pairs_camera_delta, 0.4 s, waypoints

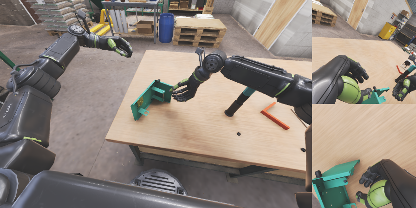R 86 -60 545, -86 31 40, 50 37 78, 17, tips 15 31 124, 21 63 125, 4 63 126, -12 65 121, -28 67 109. L -139 -252 537, 76 65 4, -54 65 -53, 19, tips 15 -30 124, 21 -64 125, 4 -64 125, -13 -65 121, -27 -66 109. Base. Head 9 50. Camera 1283, 0 -63 -77

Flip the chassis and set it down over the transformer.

R: position x=-6 y=-46 z=-2 rotation rx=+3.2 ry=+4.6 rz=-20.4 grip=+1 thumb thumb_x=+0 thumb_y=-1 thumb_z=+0 index index_x=+0 index_y=+1 index_z=+0 middle middle_x=+0 middle_y=+0 middle_z=+0 ring ring_x=+0 ring_y=+0 ring_z=+0 little little_x=+0 little_y=+0 little_z=+0 | L: position x=+29 y=-17 z=+22 rotation rx=-6.0 ry=+5.4 rz=-8.3 grip=+1 thumb thumb_x=+0 thumb_y=+1 thumb_z=+0 index index_x=+0 index_y=+0 index_z=+0 middle middle_x=+0 middle_y=+0 middle_z=+0 ring ring_x=+0 ring_y=+0 ring_z=+0 little little_x=+0 little_y=+0 little_z=+0 | base forward=+0 left=+0 turn_left=+0.0
